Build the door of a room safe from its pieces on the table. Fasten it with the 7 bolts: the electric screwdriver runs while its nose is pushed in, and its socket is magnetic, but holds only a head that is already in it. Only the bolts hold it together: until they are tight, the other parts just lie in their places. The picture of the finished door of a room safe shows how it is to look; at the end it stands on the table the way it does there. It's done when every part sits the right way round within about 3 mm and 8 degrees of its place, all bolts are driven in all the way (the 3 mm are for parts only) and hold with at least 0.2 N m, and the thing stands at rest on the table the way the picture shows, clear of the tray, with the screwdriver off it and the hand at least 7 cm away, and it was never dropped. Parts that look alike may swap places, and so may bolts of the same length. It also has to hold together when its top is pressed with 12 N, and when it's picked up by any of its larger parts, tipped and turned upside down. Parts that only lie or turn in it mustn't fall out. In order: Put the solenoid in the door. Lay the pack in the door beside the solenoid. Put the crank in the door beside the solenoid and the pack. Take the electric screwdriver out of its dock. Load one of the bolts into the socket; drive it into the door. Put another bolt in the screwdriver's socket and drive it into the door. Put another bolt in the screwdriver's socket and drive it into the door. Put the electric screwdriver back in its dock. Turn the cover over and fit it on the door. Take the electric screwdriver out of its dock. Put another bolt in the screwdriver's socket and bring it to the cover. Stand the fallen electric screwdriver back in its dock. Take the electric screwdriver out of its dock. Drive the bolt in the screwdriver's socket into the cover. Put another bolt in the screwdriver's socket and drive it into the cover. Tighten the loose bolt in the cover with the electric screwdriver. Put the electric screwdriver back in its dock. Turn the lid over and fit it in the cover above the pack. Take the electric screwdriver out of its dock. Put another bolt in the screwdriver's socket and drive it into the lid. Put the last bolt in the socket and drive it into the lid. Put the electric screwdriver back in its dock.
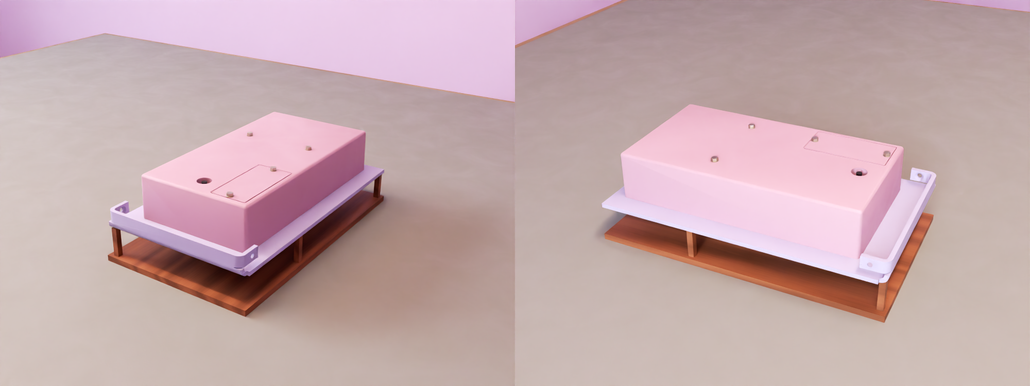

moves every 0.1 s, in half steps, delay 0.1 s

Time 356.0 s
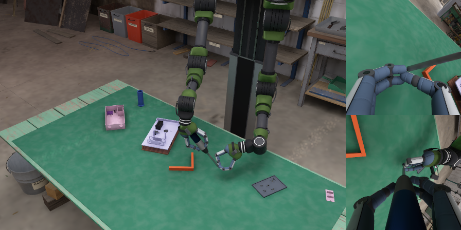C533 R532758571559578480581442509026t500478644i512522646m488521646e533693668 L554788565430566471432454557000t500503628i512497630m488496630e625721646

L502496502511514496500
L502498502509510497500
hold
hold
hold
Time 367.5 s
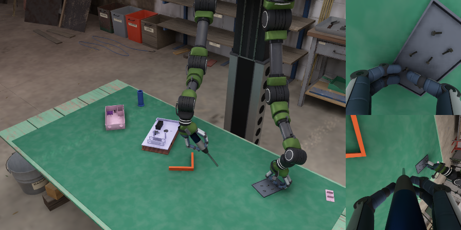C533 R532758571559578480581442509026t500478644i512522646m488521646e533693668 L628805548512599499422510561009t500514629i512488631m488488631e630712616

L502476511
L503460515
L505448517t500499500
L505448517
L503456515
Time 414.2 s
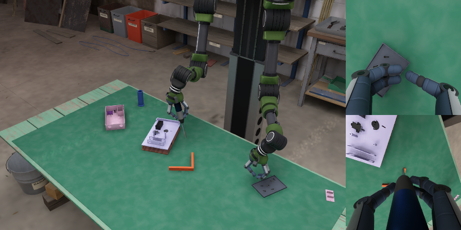C533 R504745626521598495596481522026t500479644i512522646m488521646e539718710 L601793550503599486418511556006t500512629i512489631m488489631e624718631

R431508626504492523500 L531510495521508471500
R433510624504490521500 L523508498516506478500
R437514615504490521500i500484494 L516506501511504484500
R448522596505492519500m500485494 L510502502
R460530574503494517500t500518493
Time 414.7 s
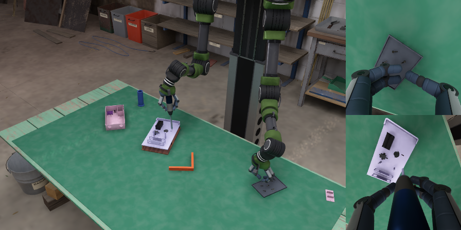C533 R491748649507600498596494527026t500479644i512522646m488521646e544721727 L607795549519598498422517561006t500512629i512489631m488489631e622714622

R476532546
R487530526
R496520511502500502500
hold
hold
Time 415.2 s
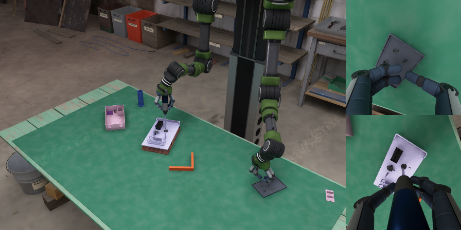C533 R486754657501600500596499529026t500479644i512522646m488521646e547721732 L607795549521598498423517561006t500512629i512489631m488489631e622714622

hold
hold
hold
hold
hold
hold
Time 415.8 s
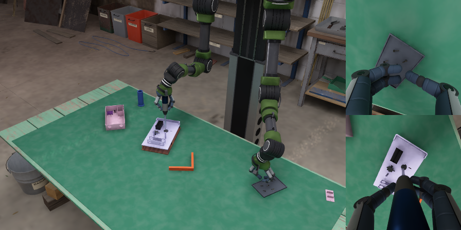C533 R486754657501600500596499529026t500479644i512522646m488521646e547721732 L607795549521598498423517561006t500512629i512489631m488489631e622714622

hold
hold
hold
hold
hold
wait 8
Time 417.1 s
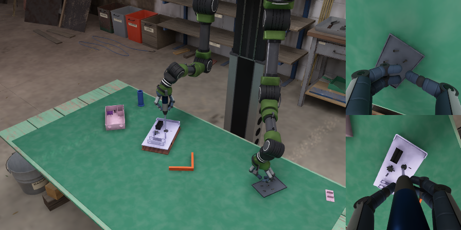C533 R486754657501600500596499529026t500479644i512522646m488521646e547721732 L607795549521598498423517561006t500512629i512489631m488489631e622714622

hold
hold
hold
Ri500483494
hold
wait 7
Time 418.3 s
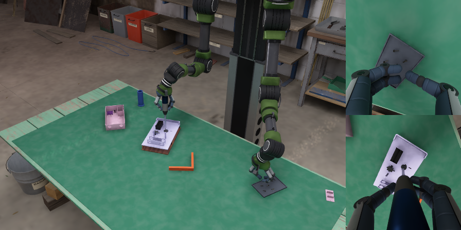C533 R486754657501600500596499529026t500479644i512522646m488521646e547721732 L607795549521598498423517561006t500512629i512489631m488489631e622714622

hold
hold
hold
hold
hold
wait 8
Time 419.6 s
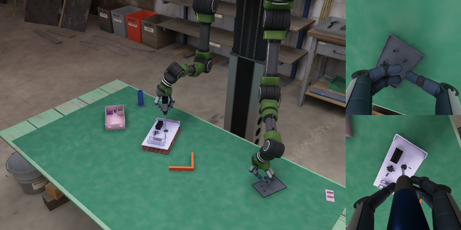C533 R486754657501600500596499529026t500479644i512522646m488521646e547721732 L607795549521598498423517561006t500512629i512489631m488489631e622714622

hold
hold
hold
hold
hold
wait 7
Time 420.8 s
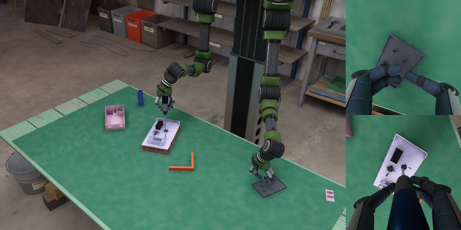C533 R486754657501600500596499529026t500479644i512522646m488521646e547721732 L607795549521598498423517561006t500512629i512489631m488489631e622714622

hold
hold
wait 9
Rt500518494
hold
hold
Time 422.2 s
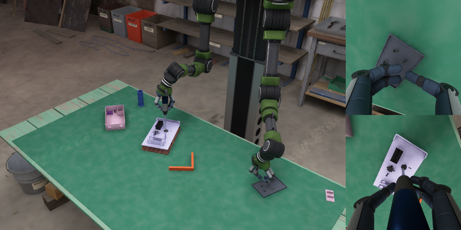C533 R486754657501600500596499529026t500479644i512522646m488521646e547721732 L607795549521598498423517561006t500512629i512489631m488489631e622714622

Rt500518493
Rm500485495
hold
hold
hold
hold
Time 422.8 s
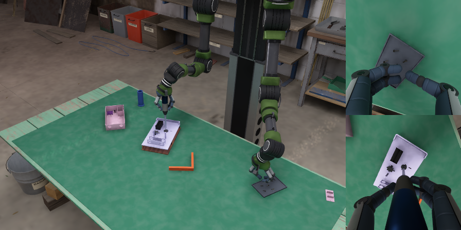C533 R486754657501600500596499529026t500478644i512522646m488521646e547721732 L607795549521598498423517561006t500512629i512489631m488489631e622714622

hold
hold
hold
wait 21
Ri500483493
hold
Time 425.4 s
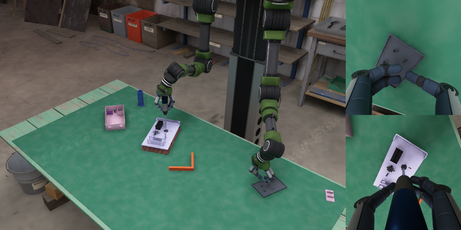C533 R486754657501600500596499529026t500478644i512522646m488521646e547721732 L607795549521598498423517561006t500512629i512489631m488489631e622714622

hold
Ri500483494
hold
hold
hold
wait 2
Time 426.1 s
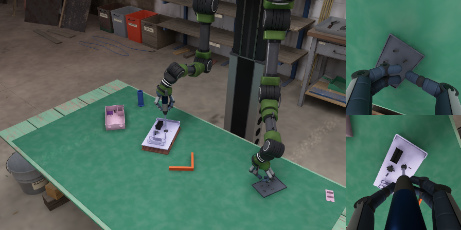C533 R486754657501600500596499529026t500478644i512522646m488521646e547721732 L607795549521598498423517561006t500512629i512489631m488489631e622714622

hold
hold
hold
hold
hold
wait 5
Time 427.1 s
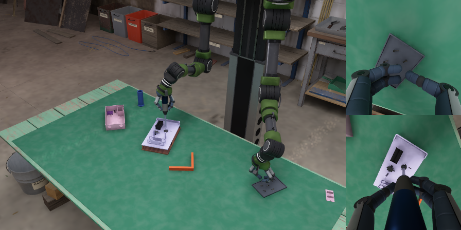C533 R486754657501600500596499529026t500478644i512522646m488521646e547721732 L607795549521598498423517561006t500512629i512489631m488489631e622714622

hold
hold
hold
hold
hold
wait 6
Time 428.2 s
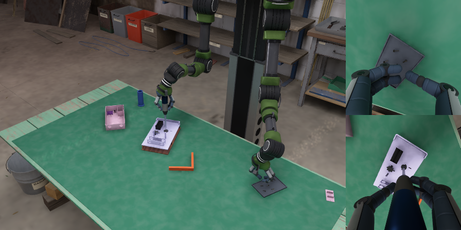C533 R486754657501600500596499529026t500478644i512522646m488521646e547721732 L607795549521598498423517561006t500512629i512489631m488489631e622714622

hold
hold
hold
hold
hold
hold
Rt500519493
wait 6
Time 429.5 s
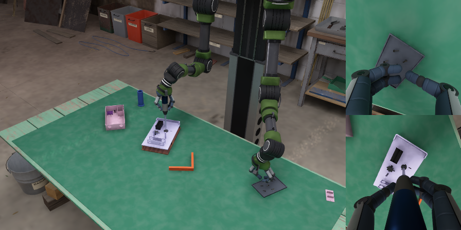C533 R486754657501600500596499529026t500478644i512522646m488521646e547721732 L607795549521598498423517561006t500512629i512489631m488489631e622714622

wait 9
Rm500486495
hold
hold
hold
hold
hold
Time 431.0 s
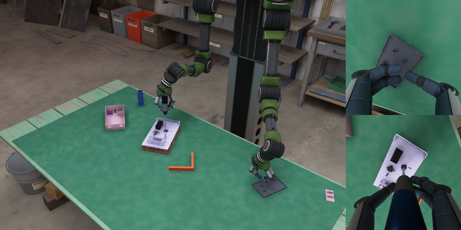C533 R486754657501600500596499529026t500478644i512522646m488521646e547721732 L607795549521598498423517561006t500512629i512489631m488489631e622714622

R499498504
R497500506
R497504506
R497506506
R499508506
R501506504i500484494
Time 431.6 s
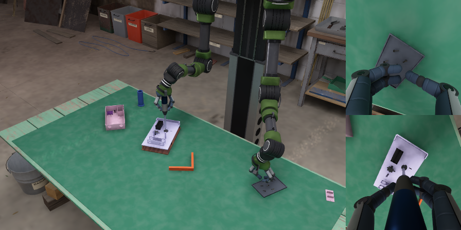C533 R486755657501600500596499529026t500478644i512522646m488521646e547721733 L607795549521598498423517561006t500512629i512489631m488489631e622714622

R503506505
R502504502
R502504502
R500504502
hold
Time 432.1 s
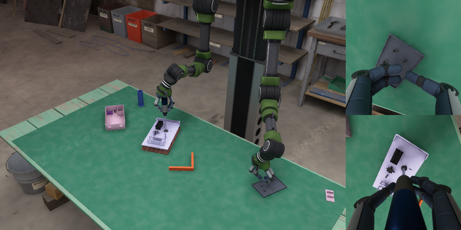C533 R486757657501600500596499529026t500478644i512522646m488521646e548721733 L607795549521598498423517561006t500512629i512489631m488489631e622714622

R499502504
R499502504
R502504502
R502504502t500519492
R502506502
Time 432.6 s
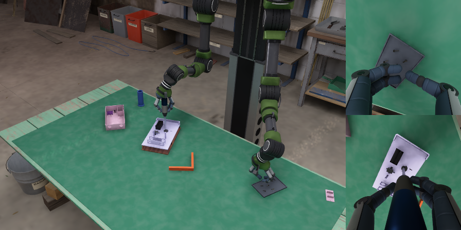C533 R486758657501600500596499528026t500478644i512522646m488521646e548721734 L607795549521598498423517561006t500512629i512489631m488489631e622714622

R502508502
R502508502
R500506502i500483494
hold
R500496502t500518493m500485495
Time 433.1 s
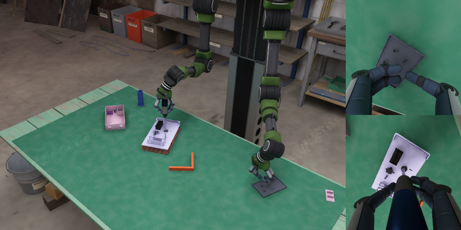C533 R486759657501600500596499528026t500479644i512522646m488521646e548721734 L607795549521598498423517561006t500512629i512489631m488489631e622714622

hold
hold
hold
hold
hold
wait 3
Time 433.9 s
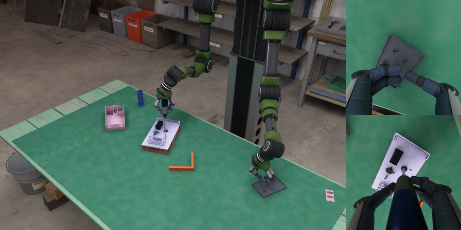C533 R486759657501600500596499528026t500479644i512522646m488521646e548721734 L607795549521598498423517561006t500512629i512489631m488489631e622714622

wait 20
R500498502
R498498500
R496498497
R496498497
R500498500
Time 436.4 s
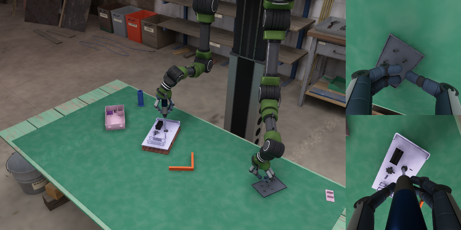C533 R485759657501600500596499529026t500479644i512522646m488521646e548721733 L607795549521598498423517561006t500512629i512489631m488489631e622714622

R505500505
R509500508
R510500510
R505500509
R497500506
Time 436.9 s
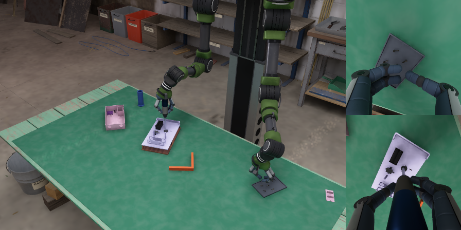C533 R486759657501600500596499528026t500479644i512522646m488521646e548721734 L607795549521598498423517561006t500512629i512489631m488489631e622714622

R491500503
R490500500
R496500499
R502500498
R509500497
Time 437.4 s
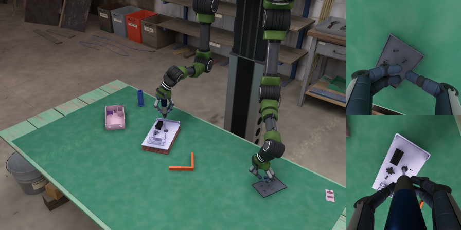C533 R485759657501600500596499528026t500479644i512522646m488521646e548721733 L607796549521598498423517561006t500512629i512489631m488489631e622714622

R511500498
R506500503
R499500508
R494500511
R490500510
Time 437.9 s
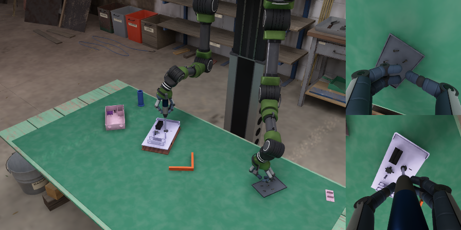C533 R486759657501600500596499529026t500479644i512522646m488521646e548721734 L607796549521598498423517561006t500512629i512489631m488489631e622714622

R493500505
R498500498
R503500492
R506500491
R505500497
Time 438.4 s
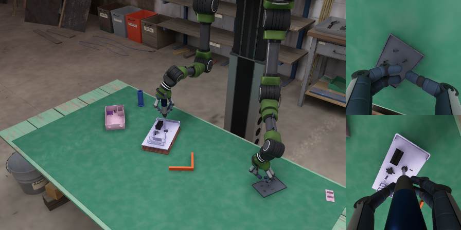C533 R486759657501600500596499528026t500479644i512522646m488521646e548721733 L607795549521598498423517561006t500512629i512489631m488489631e622714622

R503500505
R502500513
R501500516
R500502512
R499502504
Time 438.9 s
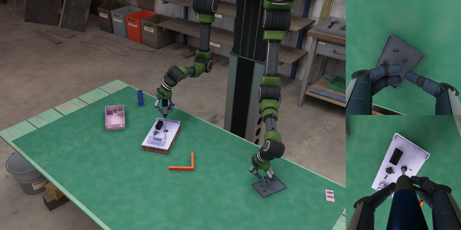C533 R486759658501600500596499528026t500479644i512522646m488521646e548721734 L607795549521598498423517561006t500512629i512489631m488489631e622714622

R498502498
R499502496
R501504496
R500506498
R502506500
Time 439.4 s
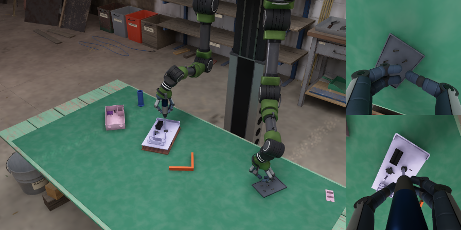C533 R486760657501600500596499528026t500479644i512522646m488521646e548721734 L607796549521598498423517561006t500512629i512489631m488489631e622714622

R502508502
hold
R500508502
hold
R500506502
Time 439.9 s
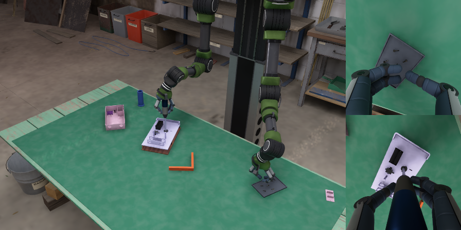C533 R486760657501600500596499529026t500479644i512522646m488521646e548721734 L607795549521598498423517561006t500512629i512489631m488489631e622714622

hold
hold
hold
hold
hold
